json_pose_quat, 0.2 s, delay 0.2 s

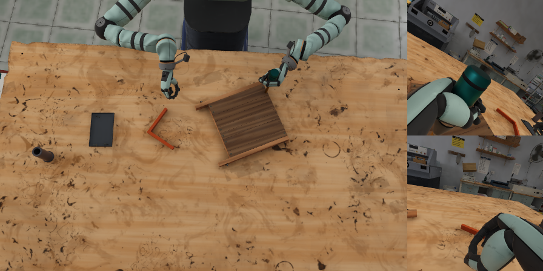R 608 -154 111, 39 44 -81, 86 -49 15, 0, tips 15 33 90, 16 42 91, 6 37 59. L 546 175 171, 14 -97 -18, -99 -15 7, 0, tips 13 -45 98, 20 -40 102, 4 -31 97. Base. Camera 1114 -27 1466, -25 -1 -97, -5 100 1
{"right": {"position": [0.608, -0.154, 0.111], "rotation": [0.089, -0.811, -0.498, -0.294], "gripper": 0.000, "thumb": [0.015, 0.033, 0.090], "index": [0.016, 0.042, 0.091], "middle": [0.006, 0.037, 0.059]}, "left": {"position": [0.546, 0.175, 0.171], "rotation": [0.435, 0.599, -0.483, 0.468], "gripper": 0.000, "thumb": [0.013, -0.045, 0.098], "index": [0.020, -0.040, 0.102], "middle": [0.004, -0.031, 0.097]}, "base": [0.000, 0.000, 0.000]}

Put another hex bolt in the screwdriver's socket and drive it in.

{"right": {"position": [0.609, -0.154, 0.111], "thumb": [0.015, 0.034, 0.090], "index": [0.016, 0.041, 0.091], "middle": [0.006, 0.037, 0.058]}, "left": {"position": [0.547, 0.175, 0.165], "rotation": [0.442, 0.598, -0.477, 0.469], "thumb": [0.018, -0.055, 0.093], "index": [0.016, -0.029, 0.096], "middle": [0.003, -0.028, 0.096]}}
